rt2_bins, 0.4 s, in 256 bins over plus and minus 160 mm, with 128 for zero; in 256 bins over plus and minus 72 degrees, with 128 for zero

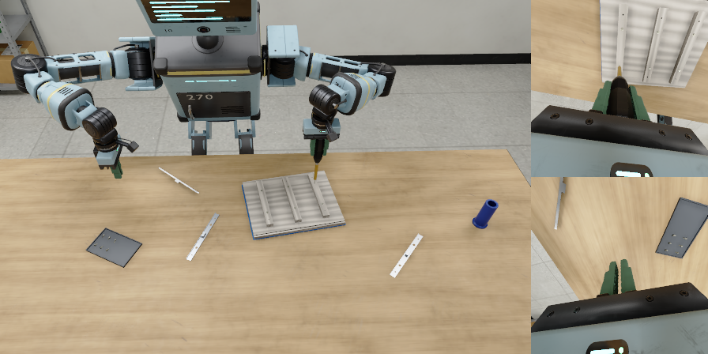R 416 -304 913, 0 0 -100, 100 -2 0, 7. L 375 350 947, 0 1 -100, -1 -100 -1, 29. Base. Camera 1349 127 1871, -68 3 -73, 5 100 0

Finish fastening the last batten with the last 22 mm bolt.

0 128 128 128 128 128 128 235 127 128 126 128 128 128 254 128 128 128
